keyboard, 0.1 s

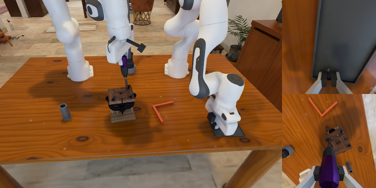R -77 350 680, 7 100 4, -33 6 -94, 32. L 389 652 563, 0 100 0, 19 0 -98, 8. Camera 669, 1 63 78, 100 -1 0

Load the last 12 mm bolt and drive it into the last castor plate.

R> x9 L> f1
